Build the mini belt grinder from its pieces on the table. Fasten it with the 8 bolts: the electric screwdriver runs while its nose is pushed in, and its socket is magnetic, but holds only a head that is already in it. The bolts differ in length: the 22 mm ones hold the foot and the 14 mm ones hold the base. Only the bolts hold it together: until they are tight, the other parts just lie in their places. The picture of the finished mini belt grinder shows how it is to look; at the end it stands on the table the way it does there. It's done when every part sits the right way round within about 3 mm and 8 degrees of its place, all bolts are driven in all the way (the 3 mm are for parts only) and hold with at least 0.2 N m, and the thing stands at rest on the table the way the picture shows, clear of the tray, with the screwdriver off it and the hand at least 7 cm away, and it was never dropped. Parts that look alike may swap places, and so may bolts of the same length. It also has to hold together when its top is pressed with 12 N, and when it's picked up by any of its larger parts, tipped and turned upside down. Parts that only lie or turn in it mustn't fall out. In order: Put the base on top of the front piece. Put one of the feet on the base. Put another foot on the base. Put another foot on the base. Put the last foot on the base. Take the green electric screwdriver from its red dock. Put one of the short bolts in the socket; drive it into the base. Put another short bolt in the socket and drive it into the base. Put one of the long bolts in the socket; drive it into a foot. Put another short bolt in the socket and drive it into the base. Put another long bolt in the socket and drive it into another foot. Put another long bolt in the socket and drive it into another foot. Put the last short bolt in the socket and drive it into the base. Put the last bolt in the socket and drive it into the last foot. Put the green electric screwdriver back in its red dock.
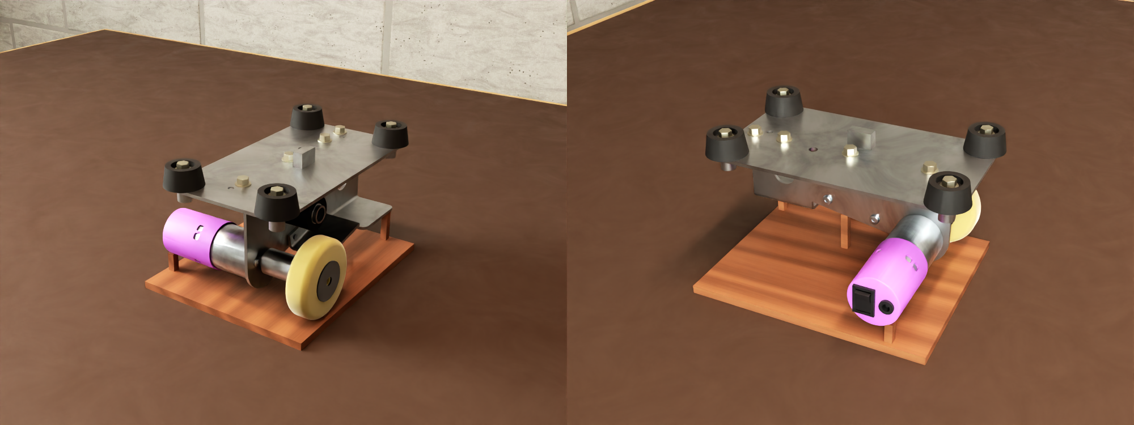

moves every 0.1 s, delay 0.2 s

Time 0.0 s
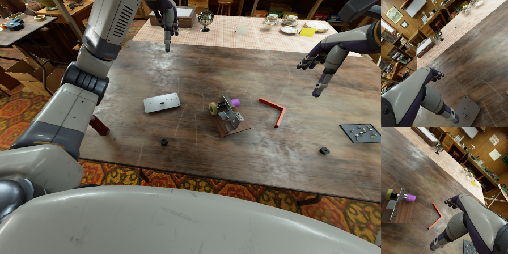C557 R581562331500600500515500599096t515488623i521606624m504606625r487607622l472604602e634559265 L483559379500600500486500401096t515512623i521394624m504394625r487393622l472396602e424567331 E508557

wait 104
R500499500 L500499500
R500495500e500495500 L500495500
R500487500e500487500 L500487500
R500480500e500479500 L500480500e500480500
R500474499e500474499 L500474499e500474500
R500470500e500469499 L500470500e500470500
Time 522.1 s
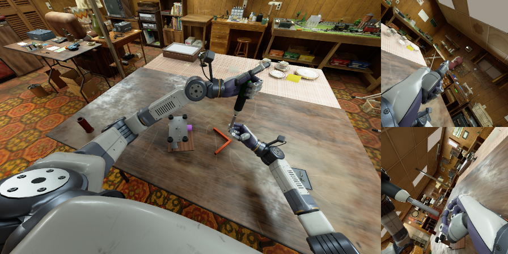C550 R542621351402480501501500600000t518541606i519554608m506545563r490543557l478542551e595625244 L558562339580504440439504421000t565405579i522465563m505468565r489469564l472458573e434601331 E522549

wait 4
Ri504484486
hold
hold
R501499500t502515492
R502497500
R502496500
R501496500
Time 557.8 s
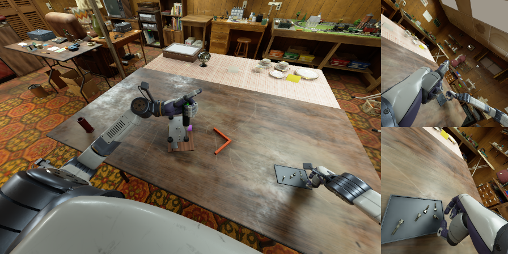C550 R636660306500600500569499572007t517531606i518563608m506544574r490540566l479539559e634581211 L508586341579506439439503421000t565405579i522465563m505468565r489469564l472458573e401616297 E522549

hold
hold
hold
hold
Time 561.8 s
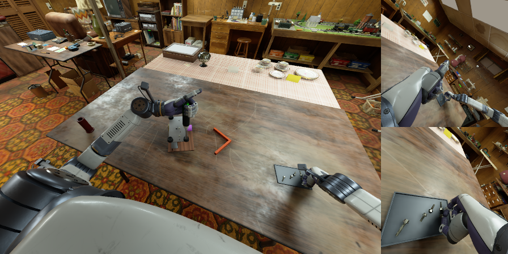C550 R634665307500600500568501574000t517539606i519555607m507545563r490543556l478542551e633584213 L508586341579506439439503421000t565405579i522465563m505468565r489469564l472458573e401616297 E522549

hold
hold
hold
hold
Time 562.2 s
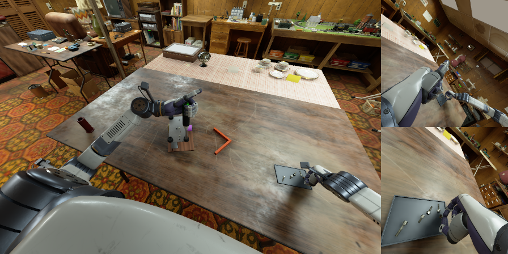C550 R634661308500600500568501574000t517539606i519555607m507545563r489543556l478542551e633582213 L508586341579506439439503421000t565405579i522465563m505468565r489469564l472458573e401616297 E522549

R500499500t502509495i502492495m500500501r500500501l500500501
R500496500t503515491i503487491
R500494500t503517489i503485489
R500496500i503484489
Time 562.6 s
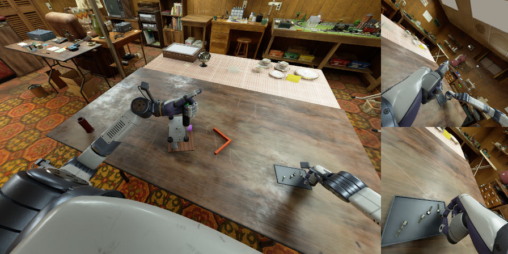C550 R634661307500600500568501574000t517539606i519555607m507545563r489543556l478542551e633582213 L508586341579506439439503421000t565405579i522465563m505468565r489469564l472458573e401616297 E522549

Rt503517489m500500499r500500499l501500499
R500500501
hold
Rt502518487i503486491
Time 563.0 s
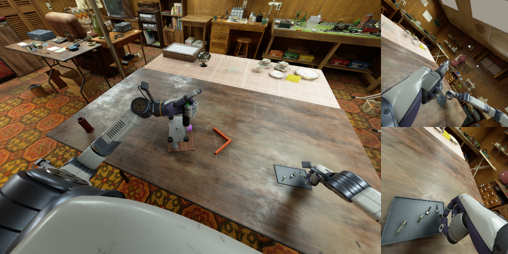C550 R634659307500600500568501574000t518540606i519555607m507545563r490543557l478542552e634581212 L508586341579506439439503421000t565405579i522465563m505468565r489469564l472458573e401616297 E522549

Rt502515490i503487492
hold
R499500501 L500501501
R495496503502498502500 L500493501
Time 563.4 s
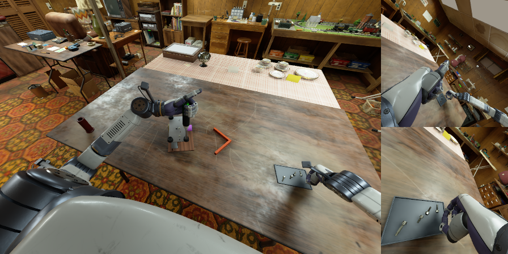C550 R634659307500600500568501574000t518542605i519552606m507545563r490543556l478542551e634581212 L508586341579506439439503421000t565405579i522465563m505468565r489469564l472458573e401616297 E522549

R500500501500500500500t502516490 L500501501500500500500
hold
hold
Ri503486491
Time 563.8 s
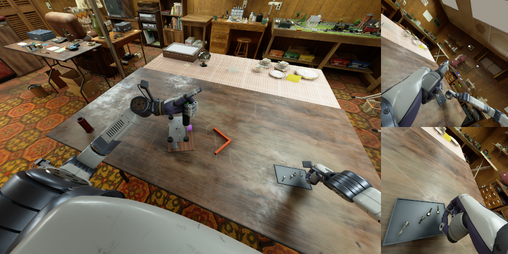C550 R634659307499600500567500574000t518542605i519552606m507545563r490543556l478542551e634581211 L508585341579505439439503421000t565405579i522465563m505468565r489469564l472458573e401615297 E522549

R500501500
hold
Rt502516489
hold
